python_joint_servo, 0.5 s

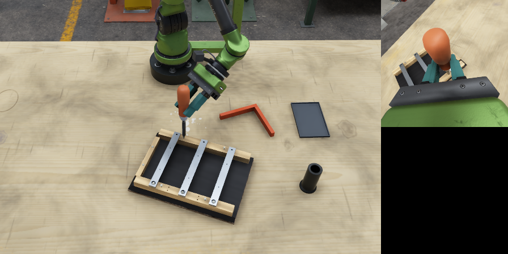R joints -23 11 15 130 -90 78 -66, 352 41 171, 50 -65 -57, -79 -61 0, 29. Camera 1101 52 983, -64 1 -77, 1 100 0
arm.servo_j([-0.409, 0.193, 0.255, 2.261, -1.576, 1.364, -1.156])
arm.gripper.move(0.029)

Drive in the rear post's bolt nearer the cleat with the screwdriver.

arm.servo_j([-0.411, 0.212, 0.255, 2.271, -1.589, 1.356, -1.123])
arm.gripper.move(0.000)
